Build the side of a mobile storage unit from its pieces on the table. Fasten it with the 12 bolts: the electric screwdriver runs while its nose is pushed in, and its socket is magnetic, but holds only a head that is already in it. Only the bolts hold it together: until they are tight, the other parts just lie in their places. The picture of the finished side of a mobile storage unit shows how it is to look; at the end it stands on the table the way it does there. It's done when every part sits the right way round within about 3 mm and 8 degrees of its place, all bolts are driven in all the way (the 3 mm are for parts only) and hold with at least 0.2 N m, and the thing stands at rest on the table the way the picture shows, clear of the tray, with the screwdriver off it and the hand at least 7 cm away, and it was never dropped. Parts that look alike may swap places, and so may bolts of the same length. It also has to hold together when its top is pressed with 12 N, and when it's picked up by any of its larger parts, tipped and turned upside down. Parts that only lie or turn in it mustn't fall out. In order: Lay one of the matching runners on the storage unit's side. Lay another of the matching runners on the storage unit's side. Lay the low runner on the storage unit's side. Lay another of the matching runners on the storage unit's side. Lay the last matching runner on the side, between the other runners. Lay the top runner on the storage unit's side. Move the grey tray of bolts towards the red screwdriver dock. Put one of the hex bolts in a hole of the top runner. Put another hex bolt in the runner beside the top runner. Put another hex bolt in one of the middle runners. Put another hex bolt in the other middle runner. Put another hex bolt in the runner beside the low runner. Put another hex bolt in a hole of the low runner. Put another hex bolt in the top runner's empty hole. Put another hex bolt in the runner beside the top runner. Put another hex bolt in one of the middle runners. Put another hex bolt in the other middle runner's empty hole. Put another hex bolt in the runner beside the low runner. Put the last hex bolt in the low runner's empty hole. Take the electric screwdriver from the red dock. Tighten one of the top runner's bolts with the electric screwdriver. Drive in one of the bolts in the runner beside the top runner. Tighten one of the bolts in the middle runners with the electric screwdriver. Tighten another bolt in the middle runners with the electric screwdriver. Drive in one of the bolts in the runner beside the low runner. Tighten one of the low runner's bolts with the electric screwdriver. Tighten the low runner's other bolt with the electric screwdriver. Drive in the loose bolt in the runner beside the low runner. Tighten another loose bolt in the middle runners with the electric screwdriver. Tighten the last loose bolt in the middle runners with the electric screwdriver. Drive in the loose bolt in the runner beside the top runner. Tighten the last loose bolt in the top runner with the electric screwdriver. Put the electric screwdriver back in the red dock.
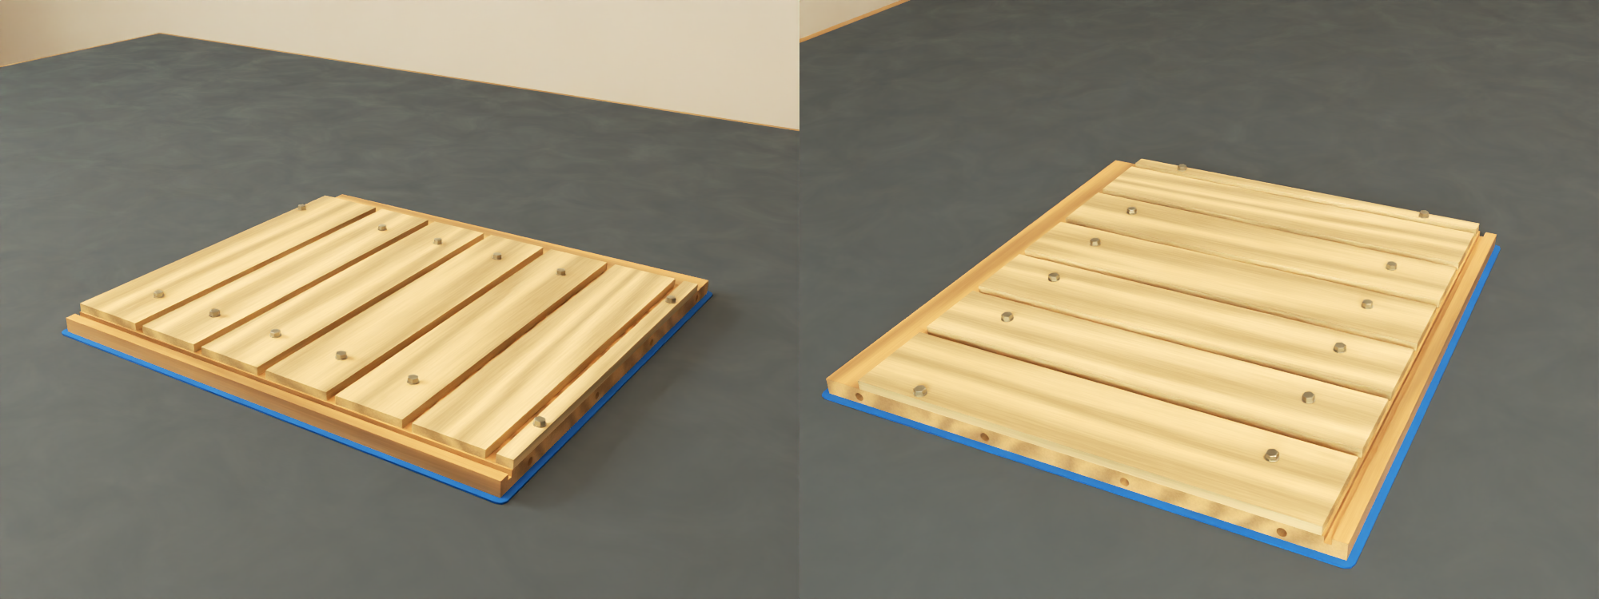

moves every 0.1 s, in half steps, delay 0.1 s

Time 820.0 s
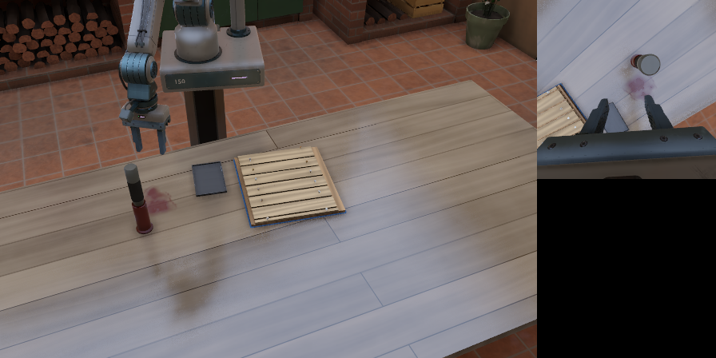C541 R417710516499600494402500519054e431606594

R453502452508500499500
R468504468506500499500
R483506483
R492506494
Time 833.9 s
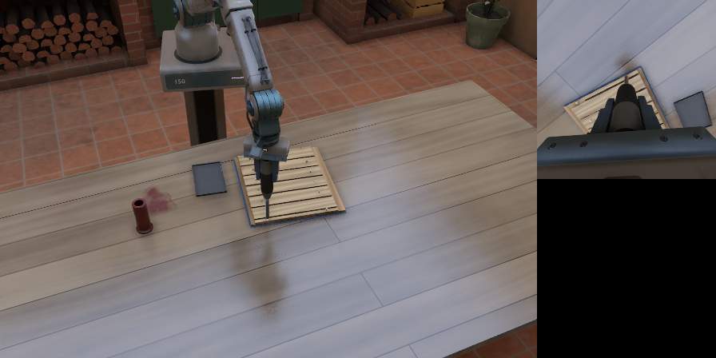C541 R496729514500600498402500519034e470626585

R500512500
hold
R499512502
hold
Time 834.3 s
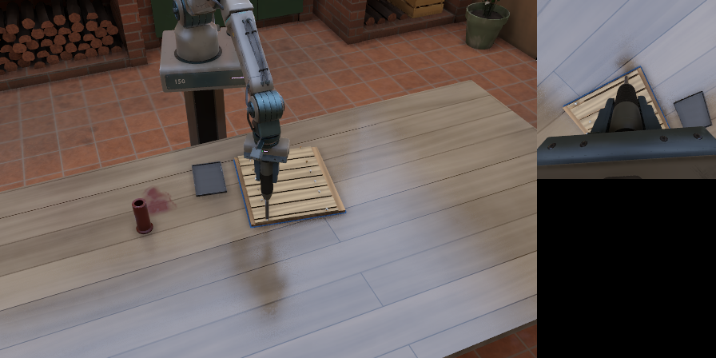C541 R496730514500600499402500519034e470627585

hold
hold
hold
hold
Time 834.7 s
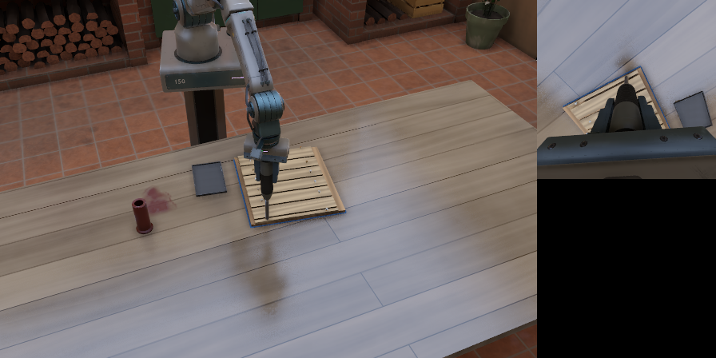C541 R496730514500600499402500519034e470627585

hold
hold
hold
hold
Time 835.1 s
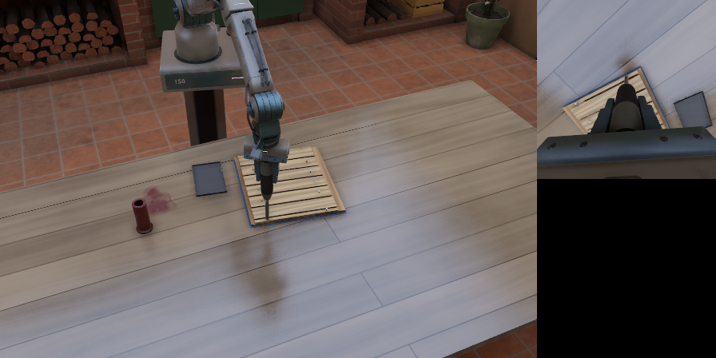C541 R496730514500600499402500519034e470627585

hold
hold
hold
hold
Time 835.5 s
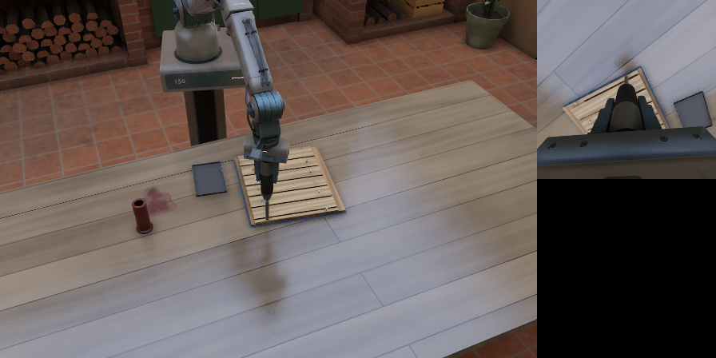C541 R496730514500600499402500519034e470627585

hold
hold
hold
hold
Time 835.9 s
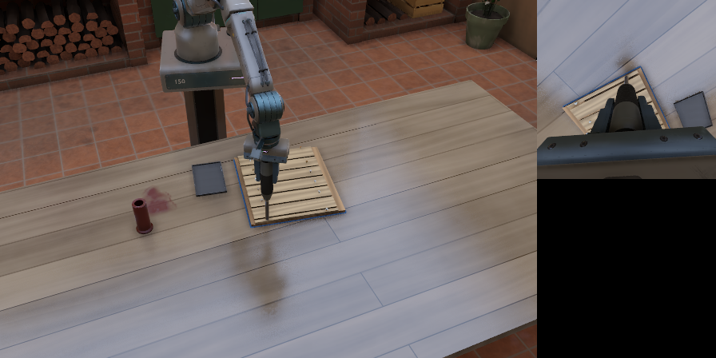C541 R496730514500600499402500519034e470627585

hold
hold
hold
hold
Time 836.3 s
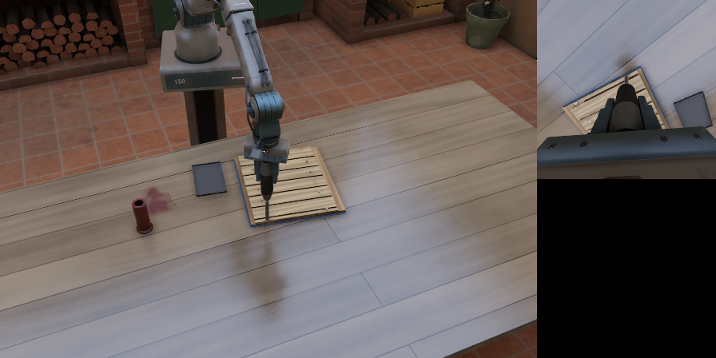C541 R496730514500600499402500519034e470627585

R499510502
R499512502
R499512502
R499512502
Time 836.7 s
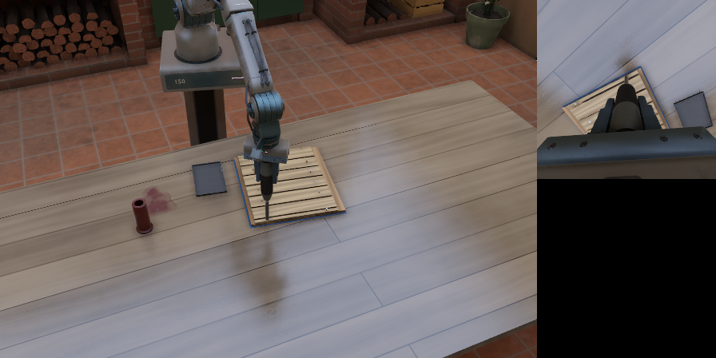C541 R496730514500600498402500519034e470627585

R500512500
hold
hold
R499514502
